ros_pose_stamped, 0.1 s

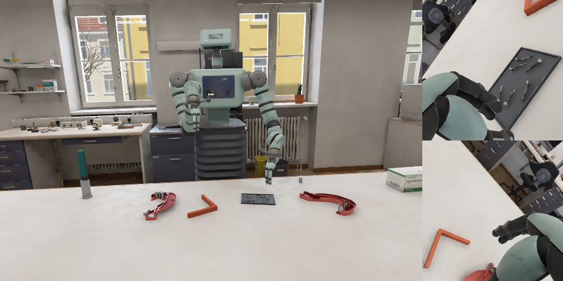R 424 -131 321, 0 -1 -100, 100 0 0, 81, tips 13 -10 103, 18 89 104, 3 89 105. L 472 198 64, 1 -3 -100, -91 40 -2, 24, tips 13 -21 104, 18 -57 105, 4 -58 106. Base. Camera 1556 -125 515, -97 5 -22, 6 100 -3
right_pose: {position: {x: 0.4237, y: -0.1305, z: 0.3205}, orientation: {x: 0.709, y: 0.706, z: -0.003, w: 0.002}}
right_gripper: {position: 0.0806}
right_thumb: {thumb_x: 0.0126, thumb_y: -0.0103, thumb_z: 0.1033}
right_index: {index_x: 0.0178, index_y: 0.0890, index_z: 0.1043}
right_middle: {middle_x: 0.0034, middle_y: 0.0895, middle_z: 0.1053}
left_pose: {position: {x: 0.4724, y: 0.1978, z: 0.0636}, orientation: {x: 0.546, y: -0.838, z: 0.014, w: 0.004}}
left_gripper: {position: 0.0242}
left_thumb: {thumb_x: 0.0126, thumb_y: -0.0209, thumb_z: 0.1045}
left_index: {index_x: 0.0181, index_y: -0.0574, index_z: 0.1051}
left_middle: {middle_x: 0.0039, middle_y: -0.0580, middle_z: 0.1055}
base: {forward: 0.0000, left: 0.0000, turn_left: 0.000}

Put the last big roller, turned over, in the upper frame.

right_pose: {position: {x: 0.4238, y: -0.1328, z: 0.3202}, orientation: {x: 0.709, y: 0.706, z: -0.002, w: 0.001}}
left_pose: {position: {x: 0.4725, y: 0.1962, z: 0.0641}, orientation: {x: 0.546, y: -0.838, z: 0.013, w: 0.003}}
left_gripper: {position: 0.0244}
left_thumb: {thumb_x: 0.0127, thumb_y: -0.0208, thumb_z: 0.1045}
left_index: {index_x: 0.0180, index_y: -0.0571, index_z: 0.1058}
left_middle: {middle_x: 0.0039, middle_y: -0.0581, middle_z: 0.1055}
base: {forward: 0.0000, left: 0.0196, turn_left: 0.000}
